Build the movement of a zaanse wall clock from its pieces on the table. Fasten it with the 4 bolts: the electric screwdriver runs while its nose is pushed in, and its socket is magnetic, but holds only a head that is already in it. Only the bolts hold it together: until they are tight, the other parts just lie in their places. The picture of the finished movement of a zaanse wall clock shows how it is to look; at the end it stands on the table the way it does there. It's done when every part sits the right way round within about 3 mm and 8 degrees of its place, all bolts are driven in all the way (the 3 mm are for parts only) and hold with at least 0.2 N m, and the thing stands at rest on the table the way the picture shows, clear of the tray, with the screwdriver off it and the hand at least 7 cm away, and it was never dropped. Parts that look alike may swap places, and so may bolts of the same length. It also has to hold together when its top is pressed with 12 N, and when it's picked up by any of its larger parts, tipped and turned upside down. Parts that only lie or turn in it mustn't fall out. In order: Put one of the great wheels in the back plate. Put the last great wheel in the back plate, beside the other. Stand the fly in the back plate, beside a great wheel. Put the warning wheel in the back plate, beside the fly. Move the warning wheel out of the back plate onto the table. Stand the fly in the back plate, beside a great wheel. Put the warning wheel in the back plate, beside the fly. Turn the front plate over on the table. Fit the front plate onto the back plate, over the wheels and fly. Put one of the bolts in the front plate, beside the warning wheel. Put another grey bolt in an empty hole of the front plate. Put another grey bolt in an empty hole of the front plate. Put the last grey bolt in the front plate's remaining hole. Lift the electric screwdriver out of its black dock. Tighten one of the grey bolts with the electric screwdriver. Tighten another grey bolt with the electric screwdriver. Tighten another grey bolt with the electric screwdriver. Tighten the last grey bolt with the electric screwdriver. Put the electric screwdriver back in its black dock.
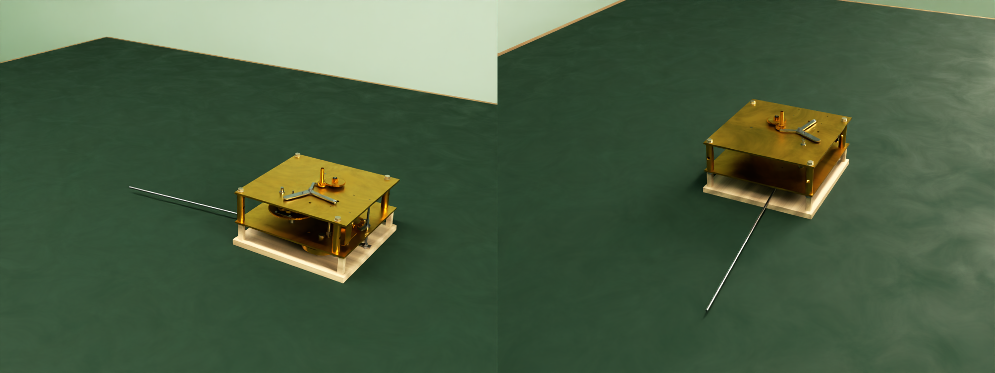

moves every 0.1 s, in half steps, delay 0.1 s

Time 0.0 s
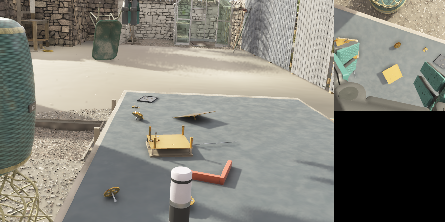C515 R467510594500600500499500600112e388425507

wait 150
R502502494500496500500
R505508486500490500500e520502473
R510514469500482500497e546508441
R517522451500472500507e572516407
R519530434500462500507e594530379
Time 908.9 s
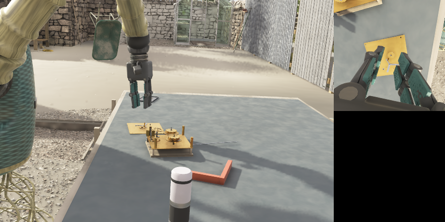C515 R480578575509600496405509531031e458455478

R500500488500502500500 B500500484
R505498464500508500500 B500500466
R508498442500512500500e486502449 B500500452
R504498440500512500500 B500500443
R500500454500510500500 B500500442
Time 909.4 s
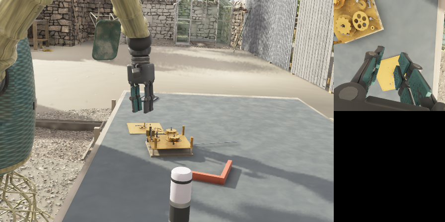C515 R483578555508600495411509544031e448455461

R497498478 B500500448
R500498506500498500500 B500500460
R505500534498494500500 B500500476
R509502556498490500500e529500544
R508500562500488500500
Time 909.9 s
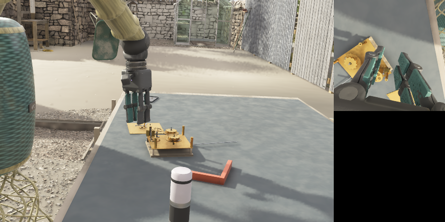C515 R481578528507600494421509560031e431455442

R503500546500490500500
R500498526
R499500512500498500500
R500500506
hold
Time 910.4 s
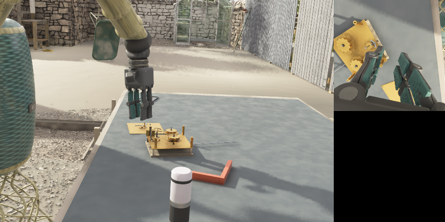C515 R482578538507600494417509555031e435455450

R500500500
hold
hold
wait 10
R500500500500496500500
R500498500500490500500
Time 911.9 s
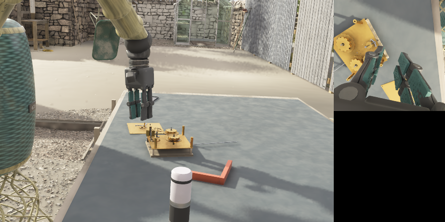C515 R482578538507600494416509554031e435455450

R500498498500480500504
R500500498498468500500
R500500496498456500506e512524471
R502498496498446500500
R502498494498442500504
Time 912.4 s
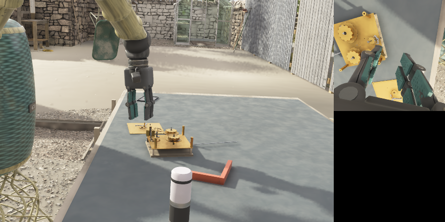C515 R482578537509600496403509521040e437460444

R502498494498440500500e511532463
R502498494498440500505
R502500494496440500500
R502498496496440498504e510530471
R502498496496440498500
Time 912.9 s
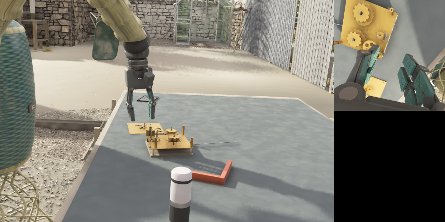C515 R483577536510599498405509470054e440466436

R502500494496440498504
R500498494496440498500e504528472
R500498496496442498504
R502500494496442498500
R502500494496440496504e504526474
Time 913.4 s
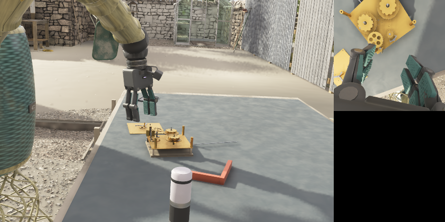C515 R483577534512599501437508422063e441474429

R502498496496440496500
R502498494496440496505
R502498494494440496500e502524478
R500498496494442494503
R502502496494442494500
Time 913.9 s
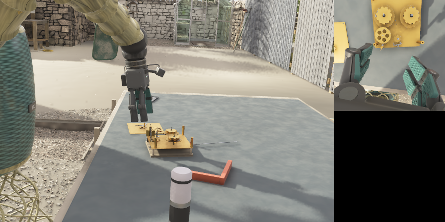C515 R484576532515599504491505401076e442480422

R502504496494448496503e503524482
R502512496496456496500
R502520496498468498500
R500524498498482498500
R500524500498492498500
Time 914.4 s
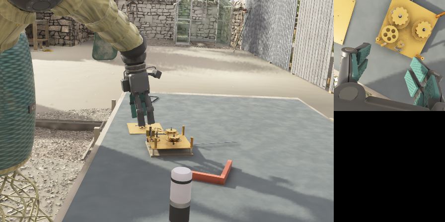C515 R484580531516599506532501405080e443486418

R500522502
R500514500
hold
hold
hold
hold
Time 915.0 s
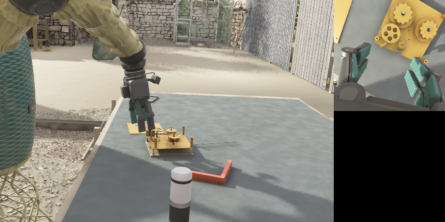C515 R484584531516598506534500406080e444487418

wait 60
R500500502500500500503
R502500506500500500503
R505500512500500502492
R507498520
R512498527498500502496e522500524
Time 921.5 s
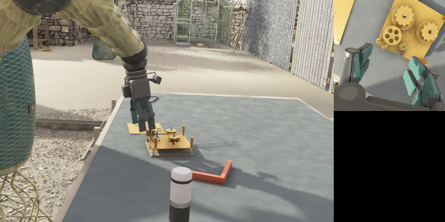C515 R485584533515599506533500406075e445487420

R514498533
R517500537500500502496
R517500539500500504500
R517498539498500504497
R517500535
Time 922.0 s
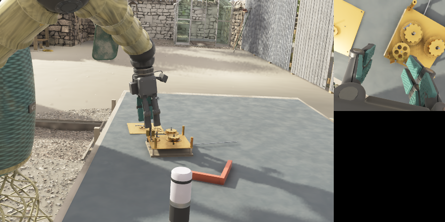C515 R489584542513599505533500406062e452486429

R512502529
R509502519500500502500
R507504514e513508509
R503506508
R500506502500500500503
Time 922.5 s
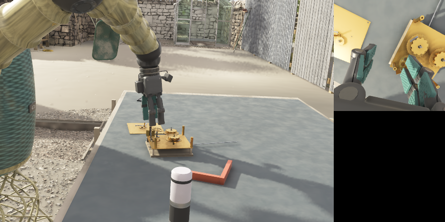C515 R492584548511599504533500406062e456486436

hold
R500500500500500498495
hold
hold
hold
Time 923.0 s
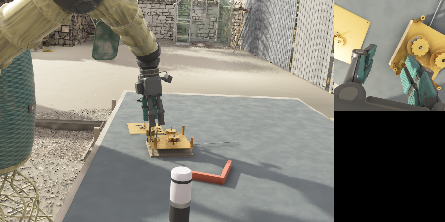C515 R492585548512599504533500406060e457486437

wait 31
R500502500
hold
hold
hold
hold
hold
hold
hold
hold
hold
hold
hold
hold
R500502500
hold
hold
hold
